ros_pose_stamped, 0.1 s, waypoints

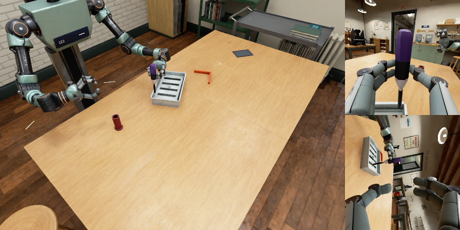R 584 -155 275, 35 94 4, 11 -8 99, 40, tips 0 -29 129, 12 28 131, -12 28 131. L 666 148 210, 44 -90 1, -90 -44 3, 24, tips 0 20 146, 12 -21 146, -12 -21 146. Base. Camera 1371 -516 877, -45 53 -72, 77 64 -1
right_pose: {position: {x: 0.5840, y: -0.1549, z: 0.2754}, orientation: {x: 0.169, y: 0.673, z: 0.716, w: 0.081}}
right_gripper: {position: 0.0401}
right_thumb: {thumb_x: 0.0000, thumb_y: -0.0292, thumb_z: 0.1292}
right_index: {index_x: 0.0115, index_y: 0.0279, index_z: 0.1305}
right_middle: {middle_x: -0.0115, middle_y: 0.0281, middle_z: 0.1307}
left_pose: {position: {x: 0.6660, y: 0.1481, z: 0.2097}, orientation: {x: 0.600, y: -0.365, z: 0.599, w: 0.385}}
left_gripper: {position: 0.0242}
left_thumb: {thumb_x: 0.0000, thumb_y: 0.0204, thumb_z: 0.1456}
left_index: {index_x: 0.0115, index_y: -0.0208, index_z: 0.1462}
left_middle: {middle_x: -0.0115, middle_y: -0.0211, middle_z: 0.1457}
base: {forward: 0.0000, left: 0.0000, turn_left: 0.000}

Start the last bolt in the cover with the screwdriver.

right_pose: {position: {x: 0.5835, y: -0.1557, z: 0.2756}, orientation: {x: 0.169, y: 0.672, z: 0.716, w: 0.081}}
right_gripper: {position: 0.0415}
right_thumb: {thumb_x: 0.0000, thumb_y: -0.0294, thumb_z: 0.1301}
right_middle: {middle_x: -0.0115, middle_y: 0.0282, middle_z: 0.1306}
left_pose: {position: {x: 0.6667, y: 0.1481, z: 0.2104}, orientation: {x: 0.580, y: -0.396, z: 0.577, w: 0.417}}
left_gripper: {position: 0.0093}
left_thumb: {thumb_x: 0.0000, thumb_y: -0.0027, thumb_z: 0.1357}
left_index: {index_x: 0.0115, index_y: -0.0026, index_z: 0.1400}
left_middle: {middle_x: -0.0115, middle_y: -0.0033, middle_z: 0.1399}
base: {forward: 0.0000, left: -0.0003, turn_left: 0.000}
